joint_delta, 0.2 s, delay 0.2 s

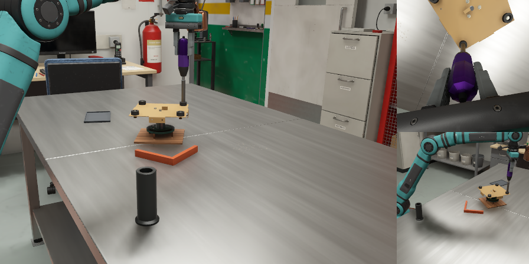R joints -25 25 58 0 96 -15, 819 358 275, 0 0 -100, -64 77 0, 34. Base. Camera 198 -794 398, 49 82 -29, 86 -51 2

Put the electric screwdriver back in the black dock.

R511474493499531489489 B500500500
